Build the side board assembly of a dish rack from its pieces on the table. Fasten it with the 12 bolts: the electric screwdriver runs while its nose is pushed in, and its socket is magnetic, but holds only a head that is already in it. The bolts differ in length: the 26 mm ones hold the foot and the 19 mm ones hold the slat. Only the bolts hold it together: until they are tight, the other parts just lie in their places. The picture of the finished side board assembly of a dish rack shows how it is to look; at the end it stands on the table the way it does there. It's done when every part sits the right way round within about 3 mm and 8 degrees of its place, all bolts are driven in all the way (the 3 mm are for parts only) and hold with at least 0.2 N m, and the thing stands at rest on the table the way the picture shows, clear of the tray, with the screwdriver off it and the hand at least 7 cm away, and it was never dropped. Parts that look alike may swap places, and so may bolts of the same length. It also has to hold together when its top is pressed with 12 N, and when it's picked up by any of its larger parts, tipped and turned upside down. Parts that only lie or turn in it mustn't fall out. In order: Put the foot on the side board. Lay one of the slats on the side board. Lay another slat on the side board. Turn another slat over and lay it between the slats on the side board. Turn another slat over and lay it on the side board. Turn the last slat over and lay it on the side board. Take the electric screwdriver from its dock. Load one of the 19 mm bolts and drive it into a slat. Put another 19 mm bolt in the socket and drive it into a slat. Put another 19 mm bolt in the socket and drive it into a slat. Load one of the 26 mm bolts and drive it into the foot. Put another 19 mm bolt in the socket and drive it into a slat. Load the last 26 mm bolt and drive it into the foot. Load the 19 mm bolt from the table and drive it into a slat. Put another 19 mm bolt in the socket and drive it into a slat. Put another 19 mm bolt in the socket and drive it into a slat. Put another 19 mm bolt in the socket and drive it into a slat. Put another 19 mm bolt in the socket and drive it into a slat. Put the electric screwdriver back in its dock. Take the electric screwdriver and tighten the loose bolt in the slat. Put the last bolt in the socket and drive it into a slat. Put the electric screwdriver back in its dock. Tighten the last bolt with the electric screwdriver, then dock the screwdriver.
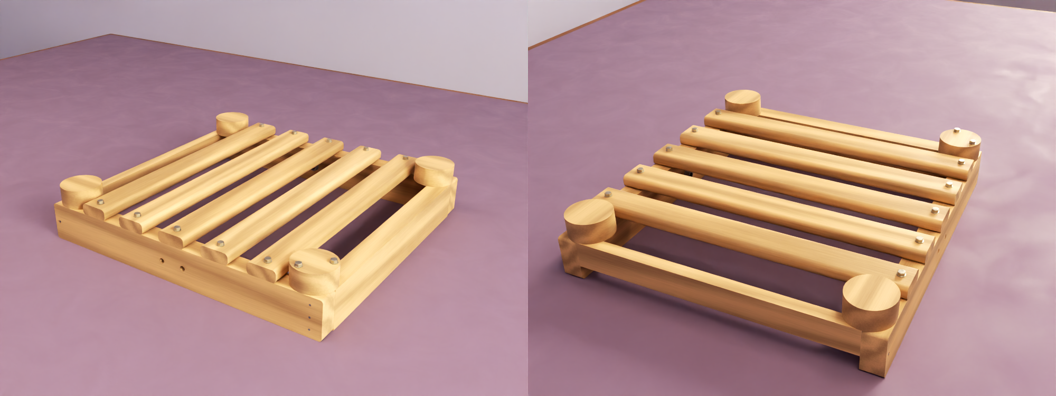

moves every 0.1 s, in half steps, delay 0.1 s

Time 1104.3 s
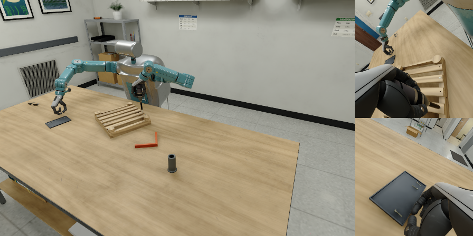C530 R285686602528596496439515422000t518537606i519557608m507543574e292623695 L434648590509599495596490476025t518472623i524433625m506432624e514627601

L500502500
L497504501
hold
L499502502
hold
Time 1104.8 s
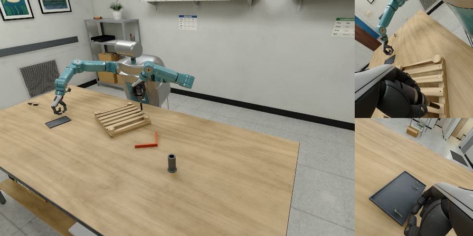C530 R285686602528596496439515422000t518537606i519557608m507543574e292623695 L434648590509599495596490476025t518472623i524433625m506432624e514627601

hold
hold
hold
hold
hold
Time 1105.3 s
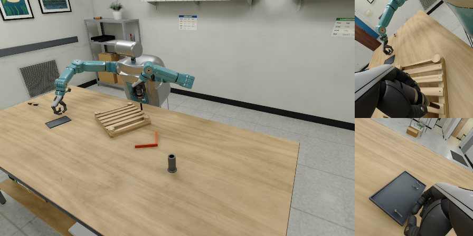C530 R285686602528596496439515422000t518537606i519557608m507543574e292623695 L434649590509599495596490476025t518472623i524433625m506432624e515627601

hold
hold
L500502500
L500508500
L502512501
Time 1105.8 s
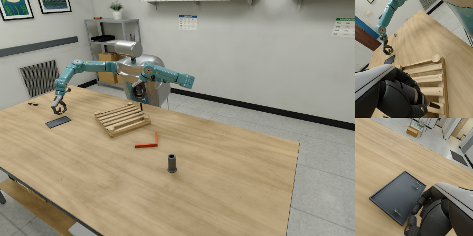C530 R285686602528596496439515422000t518537606i519557608m507543574e292623695 L434649590509599495596490476025t518472623i524433625m506432624e515627601

L503508502
L502504501
L497502501
hold
L499500497
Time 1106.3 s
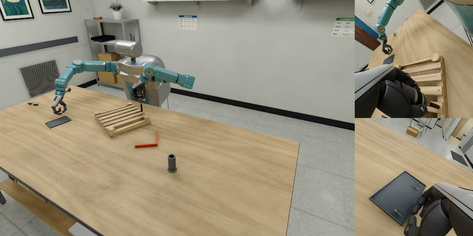C530 R285686602528596496439515422000t518537606i519557608m507543574e292623695 L434651590509599494596490476025t518473623i524433625m506432624e516628602

L502500497
L501500503
hold
L497500501
L498500496
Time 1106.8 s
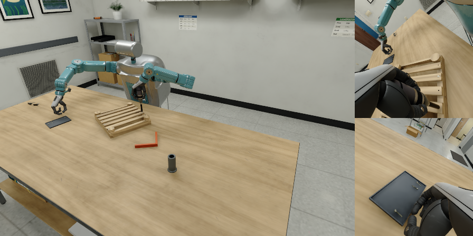C530 R285686602528596496439515422000t518537606i519557608m507543574e292623695 L434651590509599494596490476025t518472623i524433625m506432624e515628601

L501502498
L502502501
L501504503
L499508502
L500512500m500515494
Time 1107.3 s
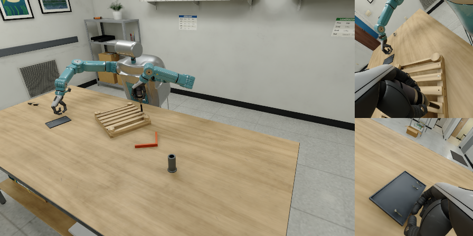C530 R285686602528596496439515422000t518537606i519557608m507543574e292623695 L434652590509599494596490476025t518473623i524433625m506432624e515628601

L500512500
L500512500
L500512500
L500512500
hold
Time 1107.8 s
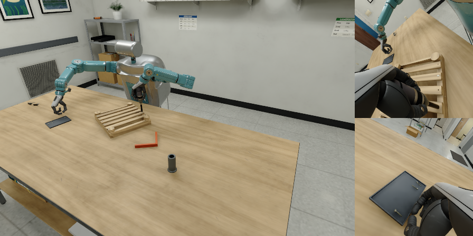C530 R285686602528596496439515422000t518537606i519557608m507543574e292623695 L434653590509599494597490476025t518473623i524433624m506433623e516629602

hold
hold
L500512500
hold
Lm500514494
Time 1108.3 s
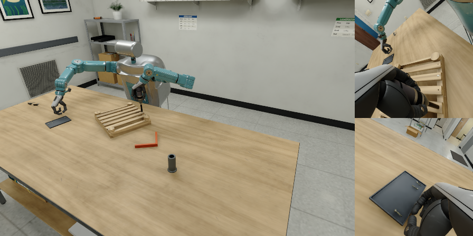C530 R285686602528596496439515422000t518537606i519557608m507543574e292623695 L434653590509599494597490476025t518473623i524433624m506433623e516629601

hold
hold
hold
hold
hold
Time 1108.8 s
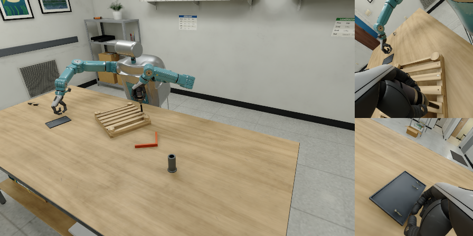C530 R285686602528596496439515422000t518537606i519557608m507543574e292623695 L434653590509599494596490476025t518473623i524433624m506433623e515629601

hold
hold
hold
L502510501
hold
